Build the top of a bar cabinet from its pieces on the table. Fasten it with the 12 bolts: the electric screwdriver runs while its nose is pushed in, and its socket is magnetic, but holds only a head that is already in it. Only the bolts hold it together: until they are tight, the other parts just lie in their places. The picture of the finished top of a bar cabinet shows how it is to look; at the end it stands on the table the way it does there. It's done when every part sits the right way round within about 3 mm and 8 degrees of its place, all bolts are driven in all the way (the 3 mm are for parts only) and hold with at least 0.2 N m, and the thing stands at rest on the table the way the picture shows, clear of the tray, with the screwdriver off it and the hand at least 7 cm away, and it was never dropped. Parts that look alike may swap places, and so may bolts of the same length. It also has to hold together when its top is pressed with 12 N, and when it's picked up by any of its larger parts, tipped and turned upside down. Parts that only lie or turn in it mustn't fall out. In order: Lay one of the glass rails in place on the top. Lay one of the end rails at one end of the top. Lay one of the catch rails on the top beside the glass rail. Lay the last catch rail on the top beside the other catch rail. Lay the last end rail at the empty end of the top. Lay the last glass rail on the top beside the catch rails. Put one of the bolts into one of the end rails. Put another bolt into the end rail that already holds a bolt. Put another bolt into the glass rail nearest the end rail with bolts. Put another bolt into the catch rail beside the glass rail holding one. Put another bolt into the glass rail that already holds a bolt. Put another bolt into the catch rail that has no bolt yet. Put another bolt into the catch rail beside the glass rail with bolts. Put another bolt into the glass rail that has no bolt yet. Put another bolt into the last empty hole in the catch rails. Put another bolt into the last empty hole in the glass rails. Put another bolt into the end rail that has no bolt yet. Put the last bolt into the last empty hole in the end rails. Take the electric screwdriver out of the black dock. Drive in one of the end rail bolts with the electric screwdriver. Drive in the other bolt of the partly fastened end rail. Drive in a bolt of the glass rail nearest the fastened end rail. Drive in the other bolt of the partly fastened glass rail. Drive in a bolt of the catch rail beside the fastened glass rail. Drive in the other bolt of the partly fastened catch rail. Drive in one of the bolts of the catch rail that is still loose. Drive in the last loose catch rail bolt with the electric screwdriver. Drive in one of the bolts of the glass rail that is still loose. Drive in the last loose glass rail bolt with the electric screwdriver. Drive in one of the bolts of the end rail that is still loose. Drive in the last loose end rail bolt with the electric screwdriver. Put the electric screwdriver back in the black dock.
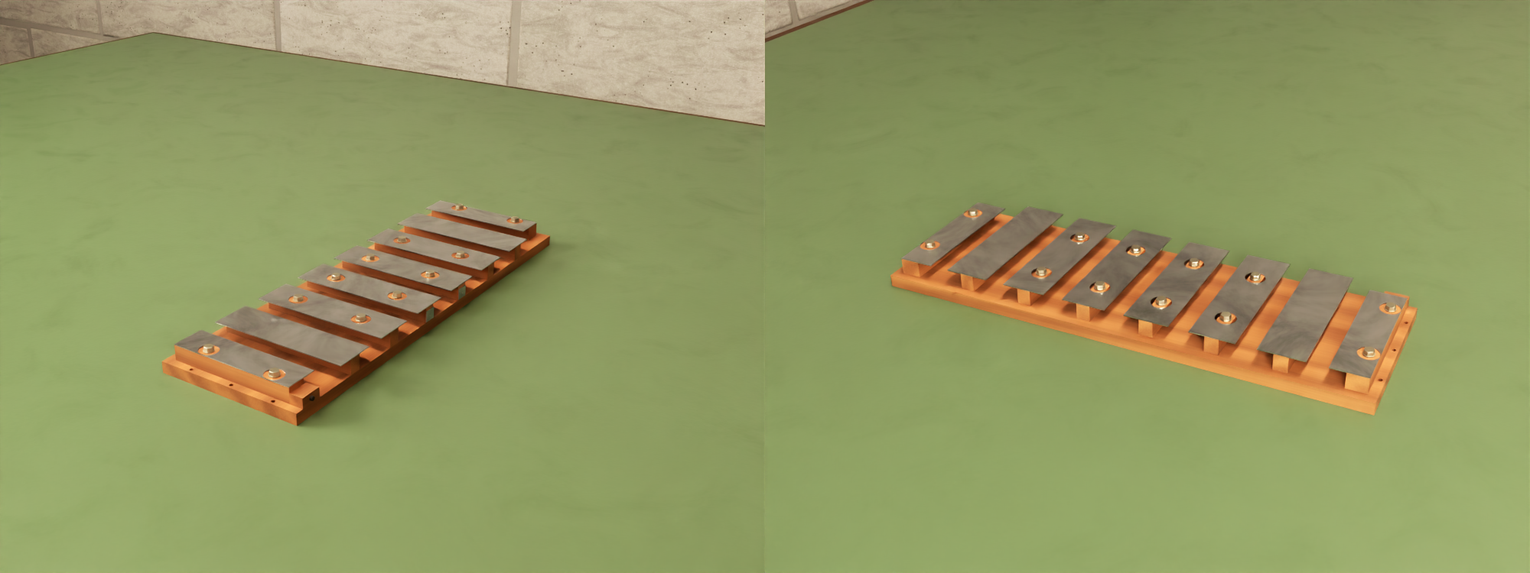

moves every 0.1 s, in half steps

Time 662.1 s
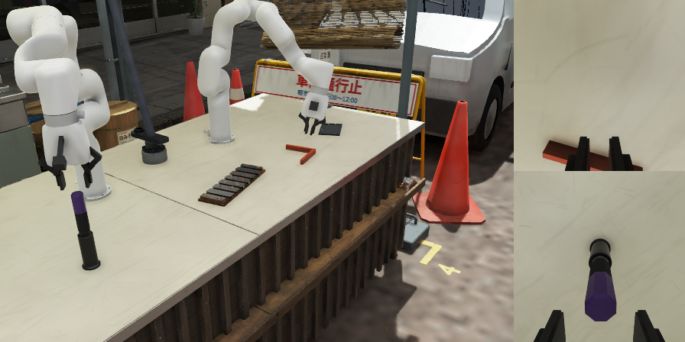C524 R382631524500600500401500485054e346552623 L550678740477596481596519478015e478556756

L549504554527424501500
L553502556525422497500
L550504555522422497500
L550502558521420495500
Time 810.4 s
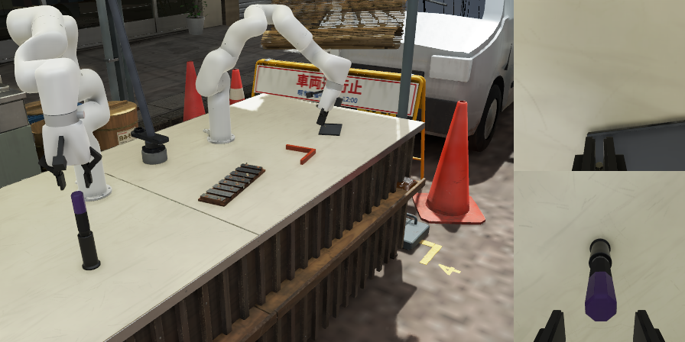C524 R382631524500600500401500485054e346552623 L563678770464593497541519589006e496566749

L435498416502532535500
L437496415507532534500
L437496415510534532500
L438496417512534531500
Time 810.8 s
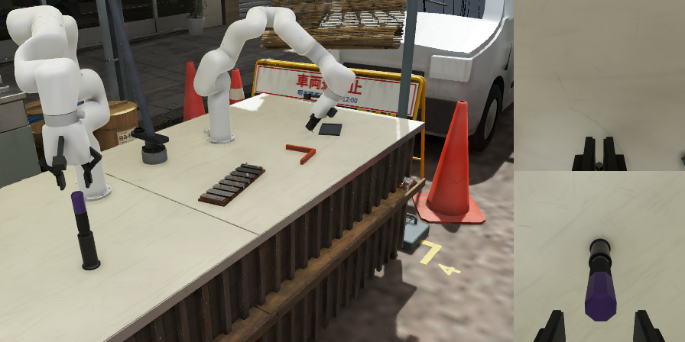C524 R382631524500600500401500485054e346552623 L550677752445583513556526578006e495567742

L438496417515534529500
L440496417517534525500
L440496413518536522500
L442496416520534518500
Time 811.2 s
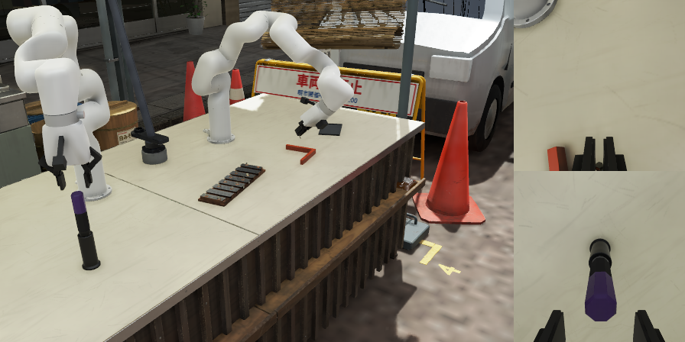C524 R382631524500600500401500485054e346552623 L537676734438569537570527566006e493570732

L442496416520534515500
L443496418521536512500
L442496419523536509500
L443494420523536506500e476522451
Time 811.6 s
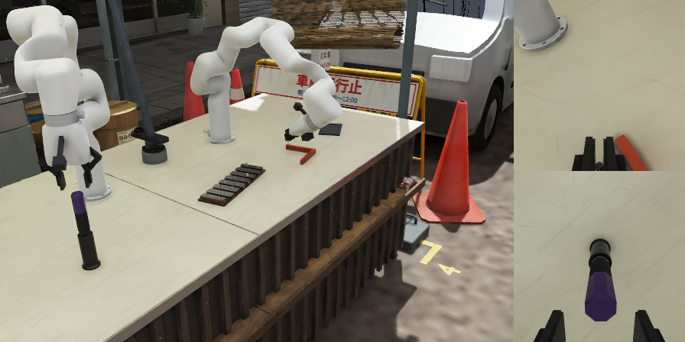C524 R382631524500600500401500485054e346552623 L524675716447557563584524549006e488574721

L443494420522536504500
L445496421522536500500
L444496415519538496500
L443496413520540494500
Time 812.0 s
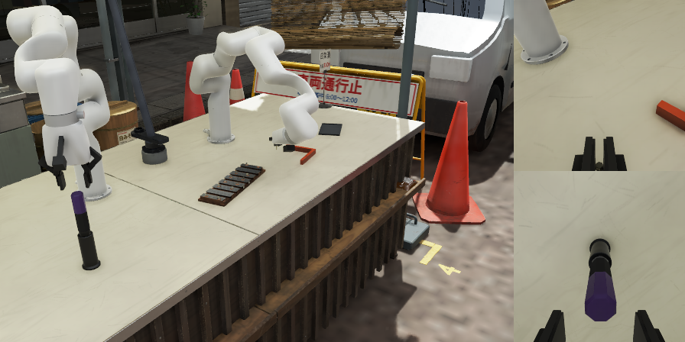C524 R382631524500600500401500485054e346552623 L512674699468546583595517528006e481579710

L444494415519540492500
L445496417516538489500
L445498414514538485500
L446500418511538485500
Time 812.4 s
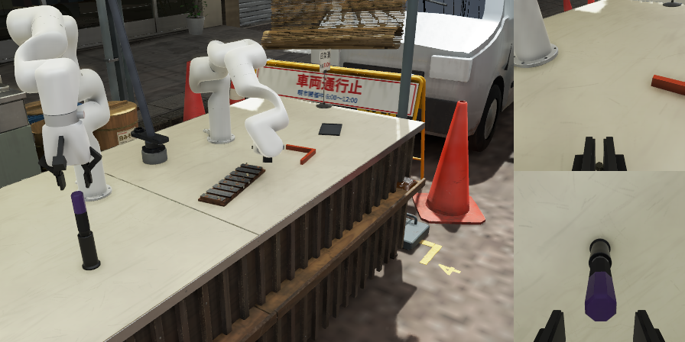C524 R382631524500600500401500485054e346552623 L501673680497538593600506501006e470588699

L456508433508534487500
L469516451505524489500
L483524473504514492500
L492522488
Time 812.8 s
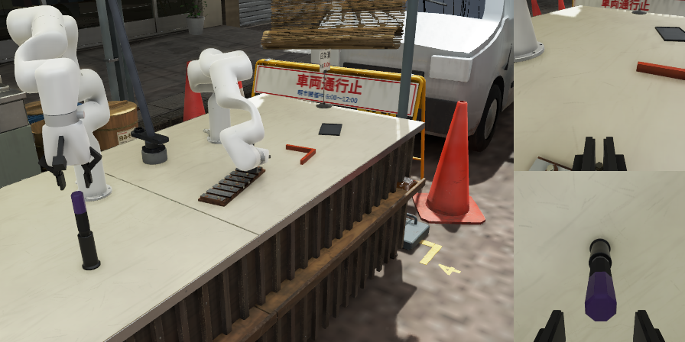C524 R382631524500600500401500485054e346552623 L494677671514534593599500485006e462596693

L501514497500502500500
hold
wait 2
R500500500
hold
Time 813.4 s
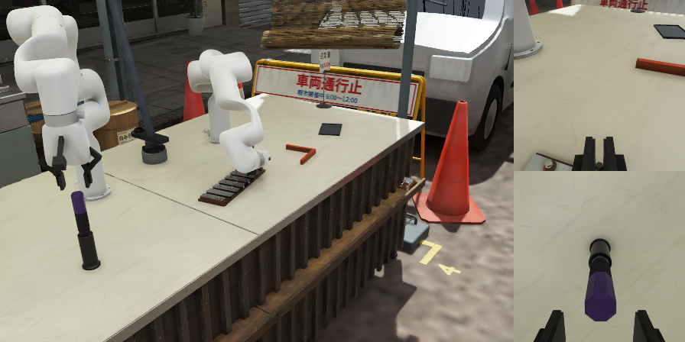C524 R382631524500600500401500485054e346552623 L495678671514534593599500485006e461597693

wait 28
L500502500
L500504500
L498504501
L499504498
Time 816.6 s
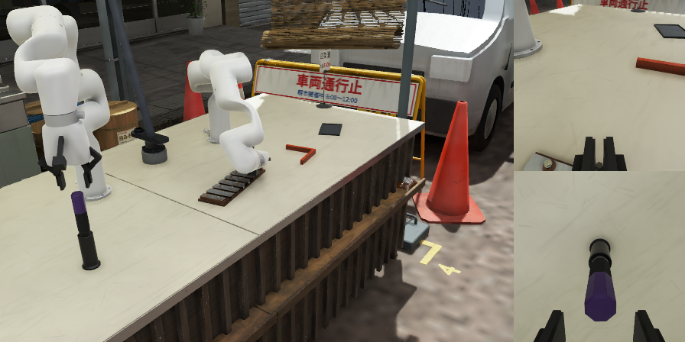C524 R382631524500600500401500485054e346552623 L495679671514534593599500485006e462598693

L499504498
L500504500
L500504500
L500504500
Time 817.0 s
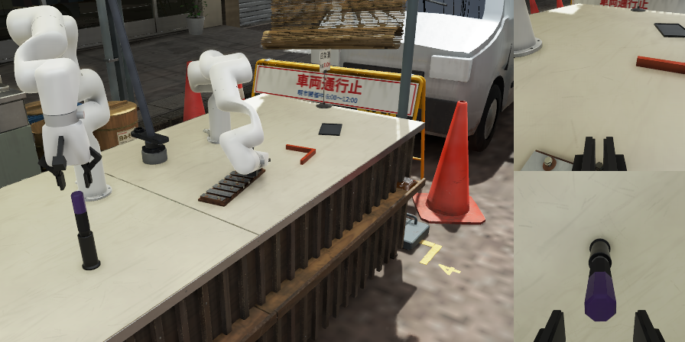C524 R382631524500600500401500485054e346552623 L494679671514534593599500485006e461598693

L500504500
L500504500
L500504500
L499504498
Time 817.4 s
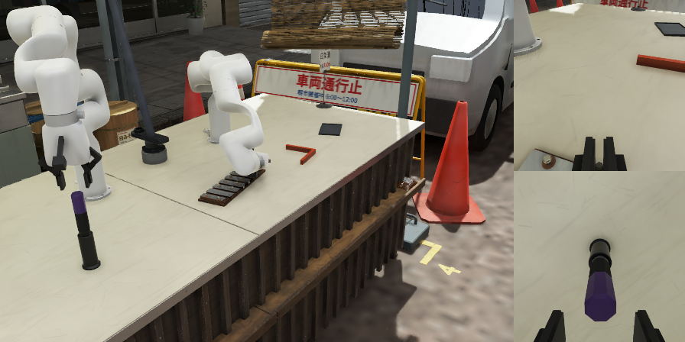C524 R382631524500600500401500485054e346552623 L494680671514534593599500485006e462599692

L499504498
L500504500
L500504500
L500504500
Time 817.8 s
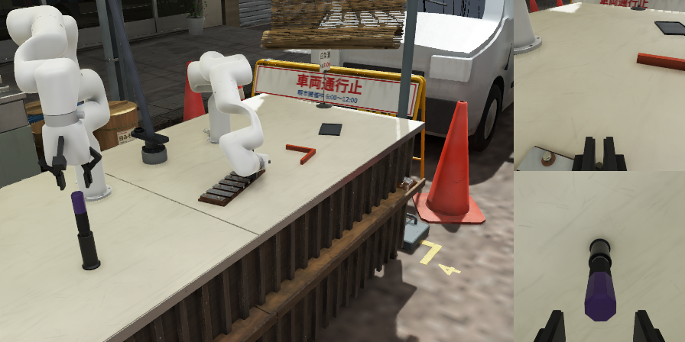C524 R382631524500600500401500485054e346552623 L494681671514534593599500485006e462599692

L500504500
L500504500
L498506501
hold
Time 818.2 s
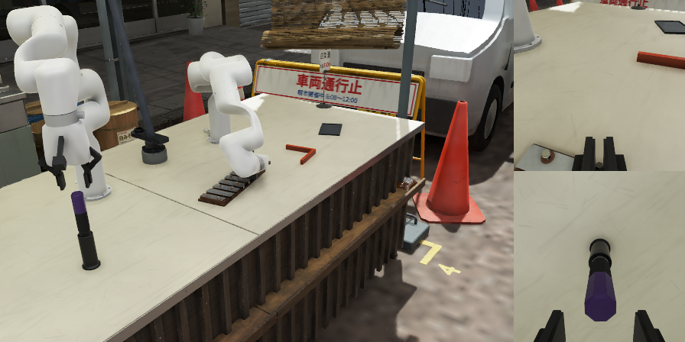C524 R382631524500600500401500485054e346552623 L494682671514534593599500485006e462600692

L498504501
hold
hold
hold
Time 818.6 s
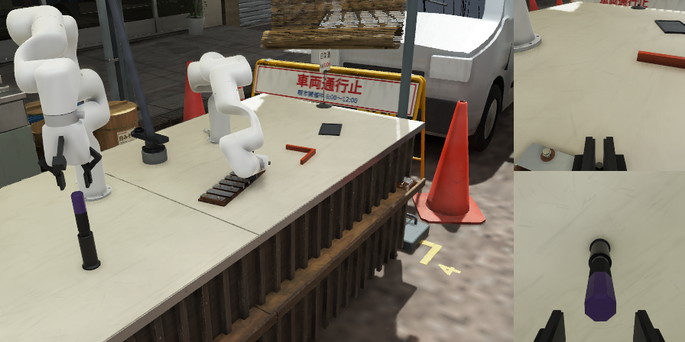C524 R382631524500600500401500485054e346552623 L494682671514534593599499485006e462600692

Le464506493
hold
hold
hold
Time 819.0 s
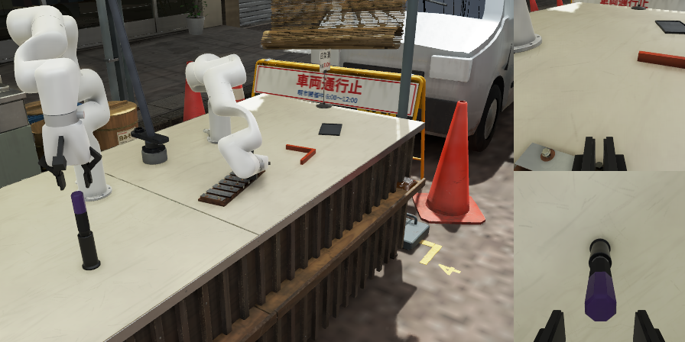C524 R382631524500600500401500485054e346552623 L494682671514534593599500485006e457601691

hold
hold
hold
hold
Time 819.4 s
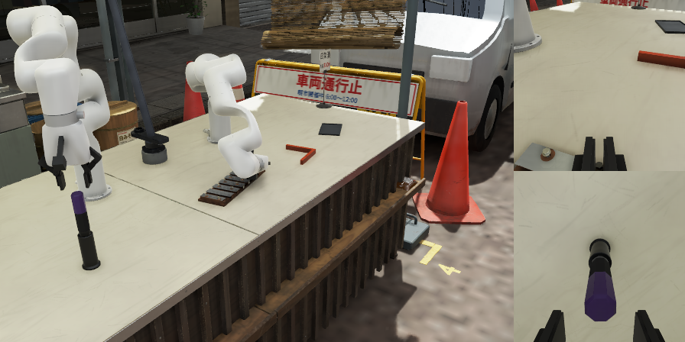C524 R382631524500600500401500485054e346552623 L494682671514534593599500485006e457601691

hold
hold
hold
hold
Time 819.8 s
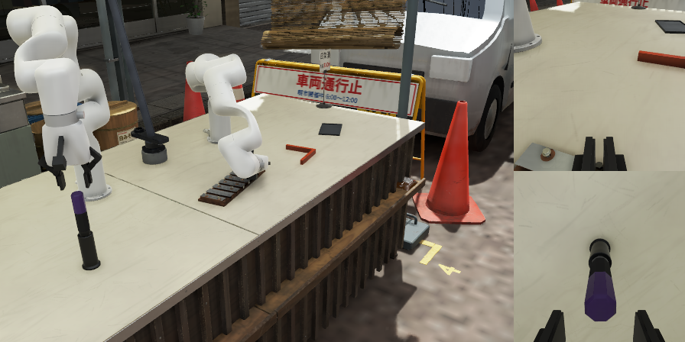C524 R382631524500600500401500485054e346552623 L494682671514534593599500485006e457601691

hold
hold
hold
hold
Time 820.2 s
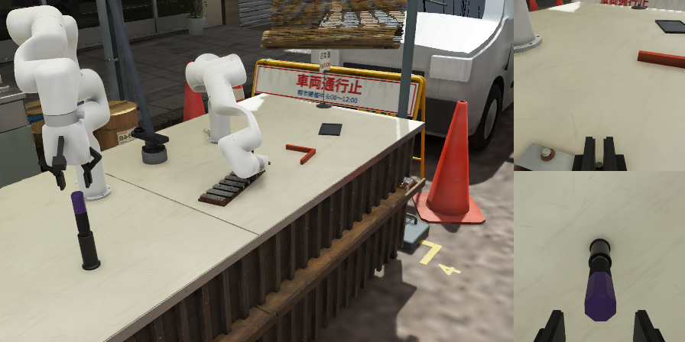C524 R382631524500600500401500485054e346552623 L494682671514534593599500485006e457601691

hold
hold
hold
hold
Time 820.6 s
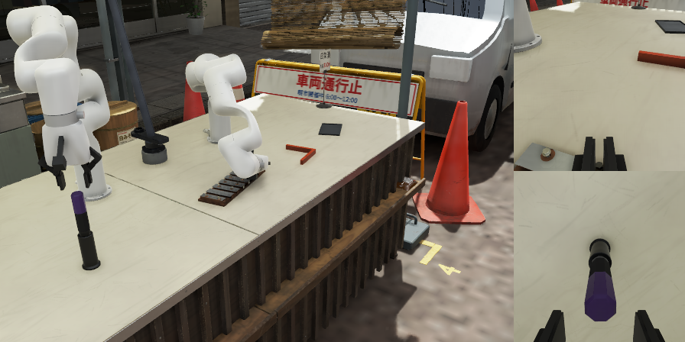C524 R382631524500600500401500485054e346552623 L494682671514534593599500485006e457601691

hold
hold
hold
hold
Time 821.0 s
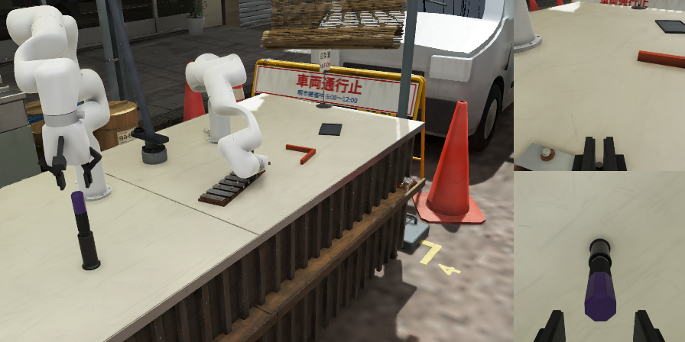C524 R382631524500600500401500485054e346552623 L494682671514534593599500485006e457601691

hold
hold
hold
hold
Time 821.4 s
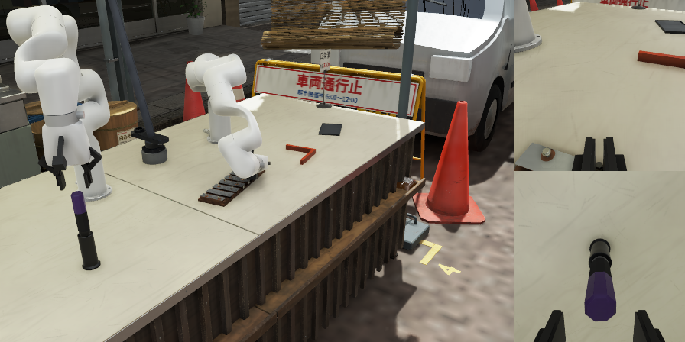C524 R382631524500600500401500485054e346552623 L494682671514534593599500485006e457601691

hold
hold
hold
hold
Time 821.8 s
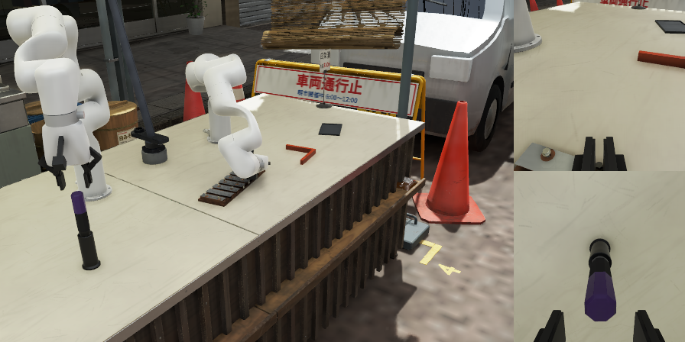C524 R382631524500600500401500485054e346552623 L494682671514534593599500485006e457601691

L501490502
L499478503
L500478500
L501486497
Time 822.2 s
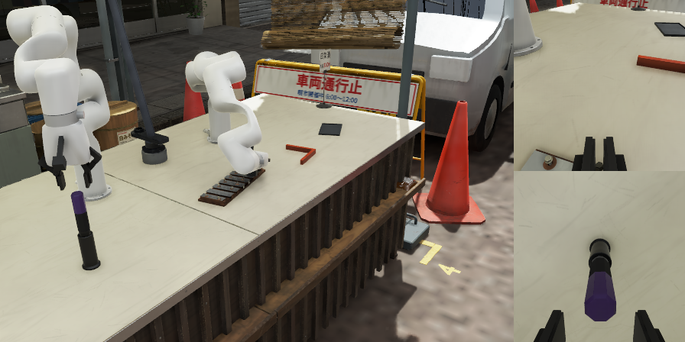C524 R382631524500600500401500485054e346552623 L494679671514535593599500485006e457598692

hold
hold
hold
hold
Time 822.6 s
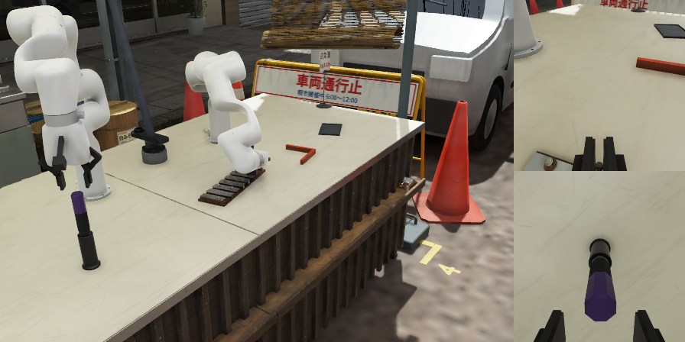C524 R382631524500600500401500485054e346552623 L494678671514534593599500485006e457598692

hold
hold
hold
hold
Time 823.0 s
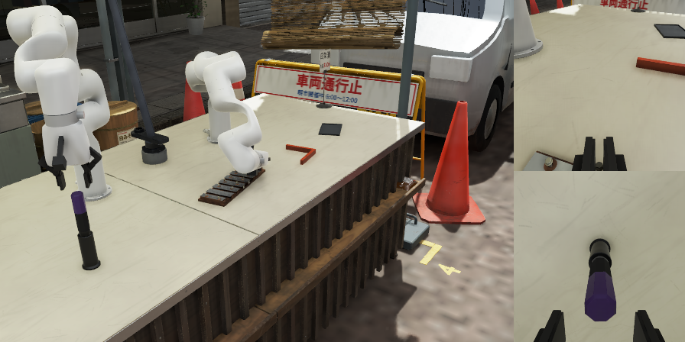C524 R382631524500600500401500485054e346552623 L494678671514534593599500485006e457599692

hold
hold
hold
hold
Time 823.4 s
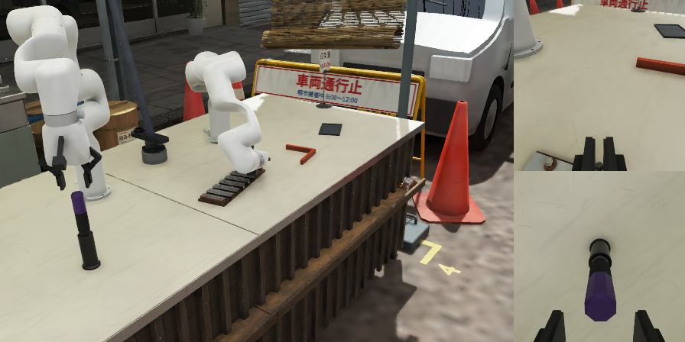C524 R382631524500600500401500485054e346552623 L494678671514534593599500485006e457599692

hold
hold
hold
hold
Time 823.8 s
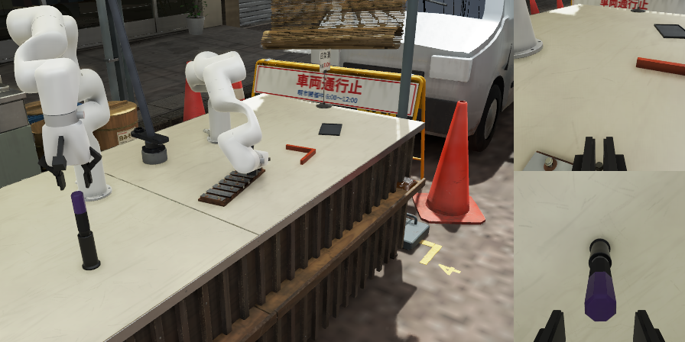C524 R382631524500600500401500485054e346552623 L494678671514534593599500485006e457599692

hold
hold
hold
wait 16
L500502500
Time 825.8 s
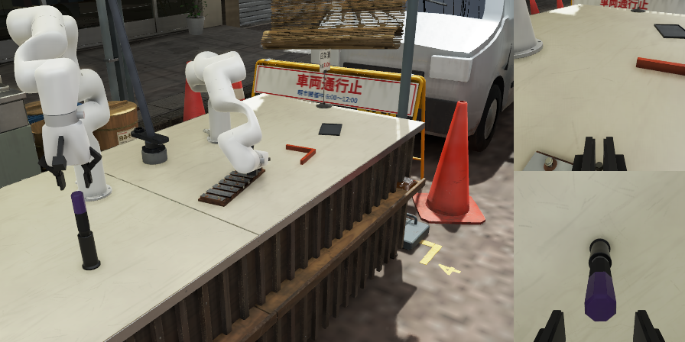C524 R382631524500600500401500485054e346552623 L494678671514534593599500485006e457599692

L500504500
L500506500
L500504500
L498504501
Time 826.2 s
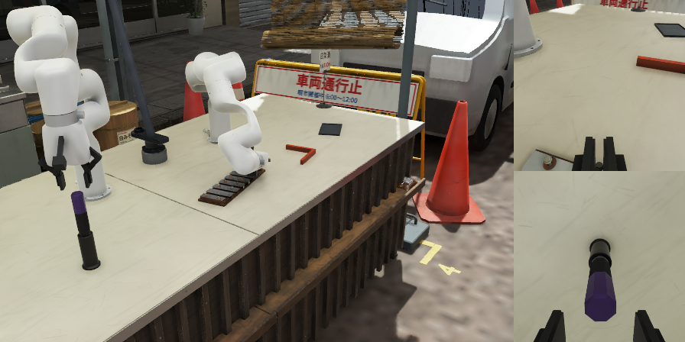C524 R382631524500600500401500485054e346552623 L494679671514534593599500485006e457599692

L498504501
L500504500
L500504500
L500506500
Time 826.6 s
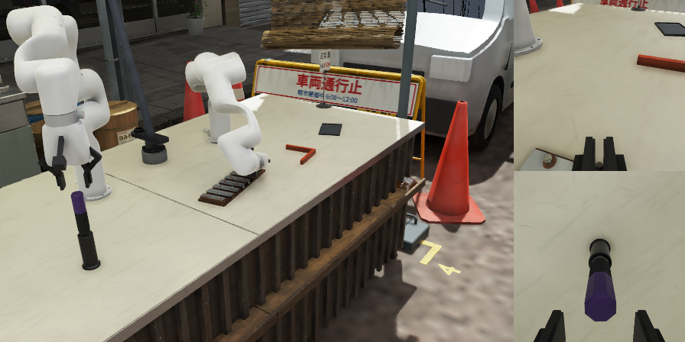C524 R382631524500600500401500485054e346552623 L494680671514534593599500485006e457599692

hold
L498504501
L500504500
L500506500
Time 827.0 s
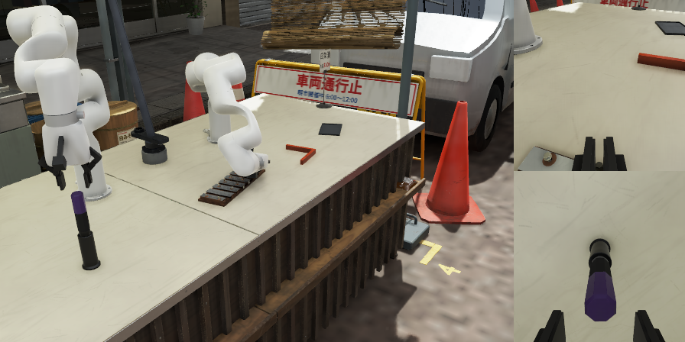C524 R382631524500600500401500485054e346552623 L494681671514534593599500485006e457600692

L499506503
L499504503
L499504503
hold
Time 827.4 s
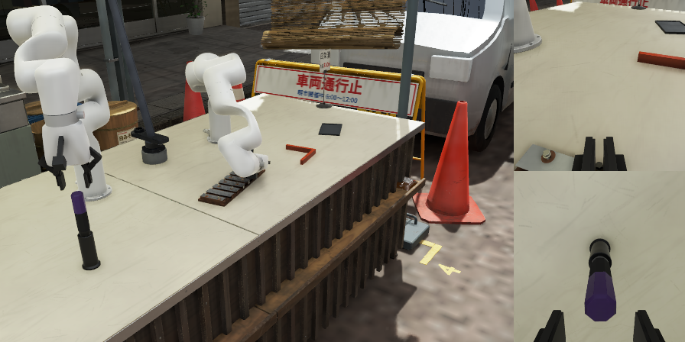C524 R382631524500600500401500485054e346552623 L494682671514534593599500485006e457600691

hold
hold
hold
Le479506498
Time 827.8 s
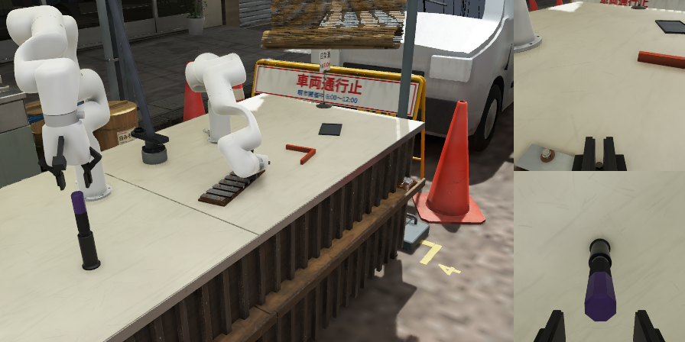C524 R382631524500600500401500485054e346552623 L494682671514534593599500485006e457600691

hold
hold
hold
hold
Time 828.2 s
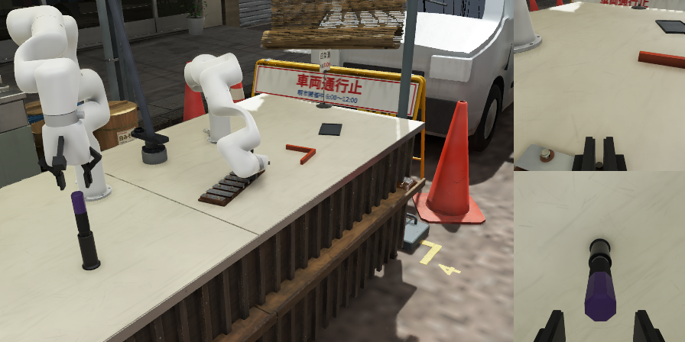C524 R382631524500600500401500485054e346552623 L494682671514534593599500485006e454601691

hold
hold
hold
hold
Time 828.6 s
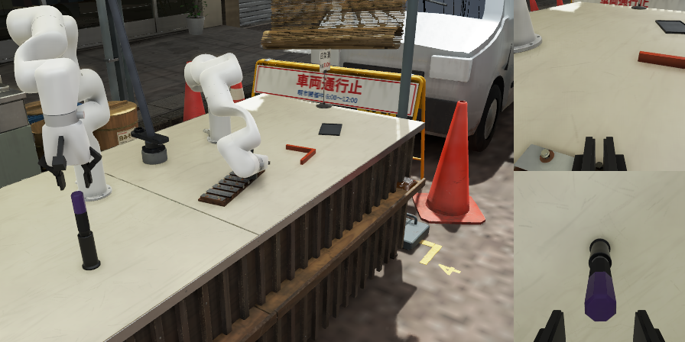C524 R382631524500600500401500485054e346552623 L494682671514534593599500485006e454601691

hold
hold
hold
hold
hold
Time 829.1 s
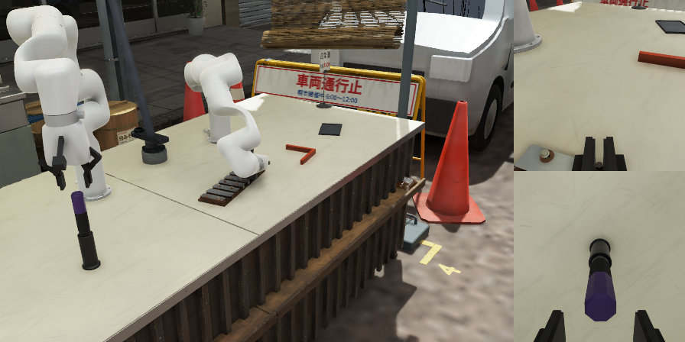C524 R382631524500600500401500485054e346552623 L494682671514534593599500485006e454601691

hold
hold
hold
hold
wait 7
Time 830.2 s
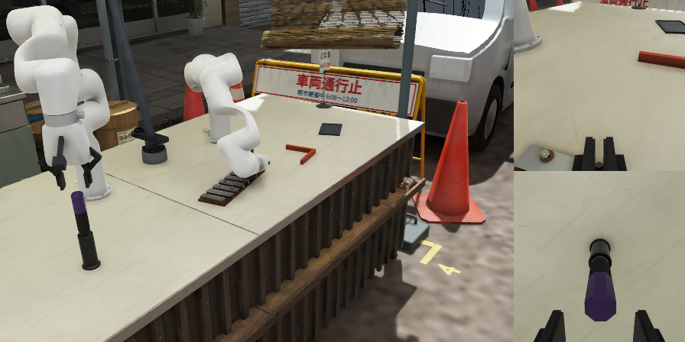C524 R382631524500600500401500485054e346552623 L494682671514534593599500485006e454601691

hold
hold
hold
hold
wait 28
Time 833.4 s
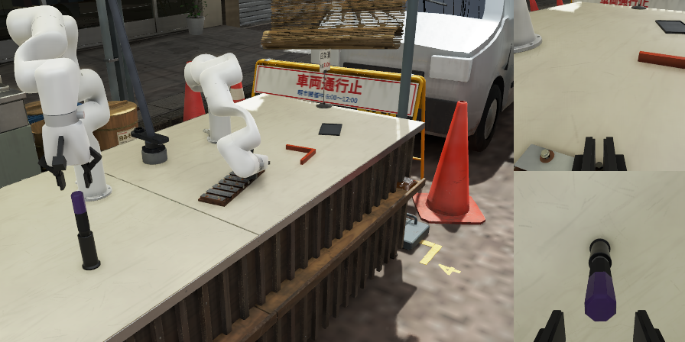C524 R382631524500600500401500485054e346552623 L494682671514534593599500485006e454601691

hold
hold
hold
hold
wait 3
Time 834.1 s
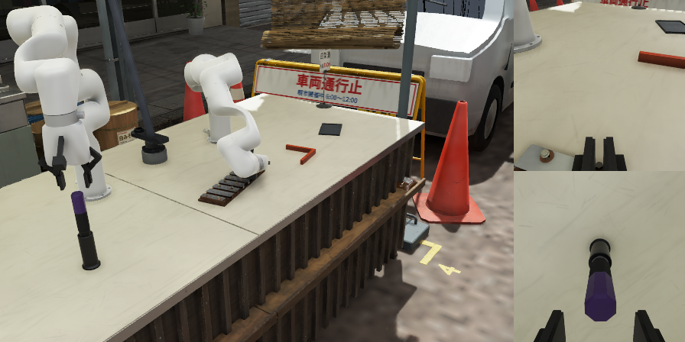C524 R382631524500600500401500485054e346552623 L494682671514534593599500485006e454601691

hold
hold
hold
hold
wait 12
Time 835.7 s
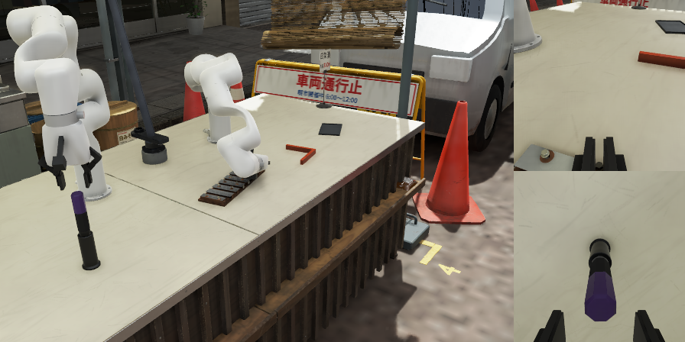C524 R382631524500600500401500485054e346552623 L494682671514534593599500485006e454601691

hold
hold
hold
hold
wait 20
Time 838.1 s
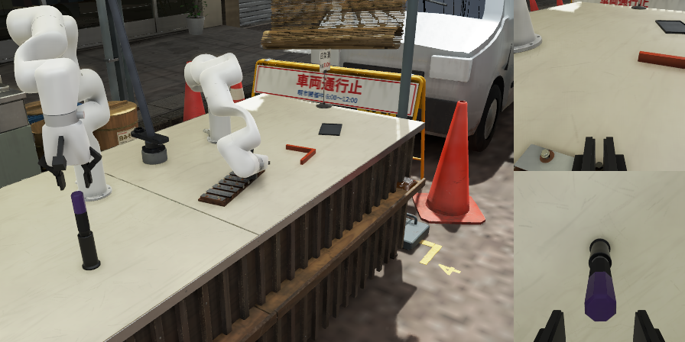C524 R382631524500600500401500485054e346552623 L494682671514534593599500485006e454601691

hold
hold
hold
hold
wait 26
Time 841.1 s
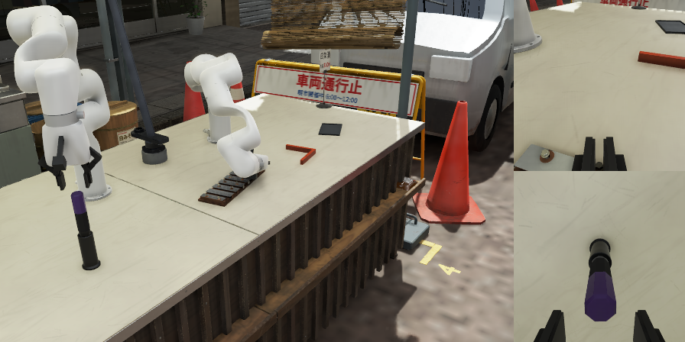C524 R382631524500600500401500485054e346552623 L494682671514534593599500485006e454601691

hold
hold
hold
hold
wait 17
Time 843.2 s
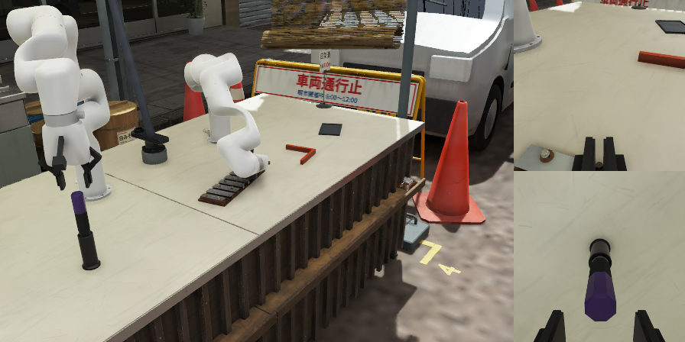C524 R382631524500600500401500485054e346552623 L494682671514534593599500485006e454601691

hold
hold
hold
hold
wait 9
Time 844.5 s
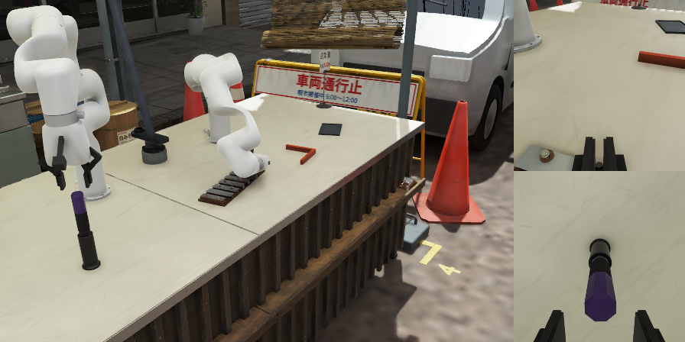C524 R382631524500600500401500485054e346552623 L494682671514534593599500485006e454601691

hold
hold
hold
hold
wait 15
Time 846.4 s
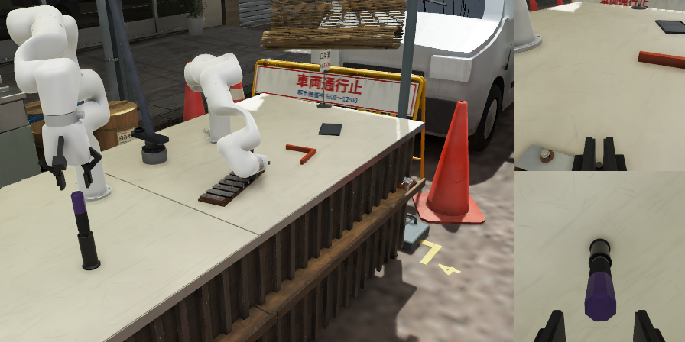C524 R382631524500600500401500485054e346552623 L494682671514534593599500485006e454601691

hold
hold
hold
hold
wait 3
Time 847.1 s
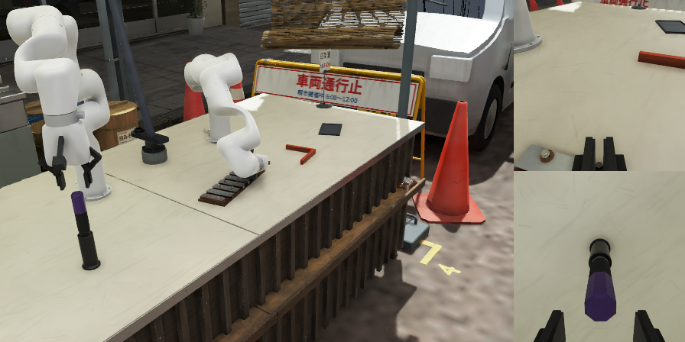C524 R382631524500600500401500485054e346552623 L494682671514534593599500485006e454601691

hold
hold
hold
hold
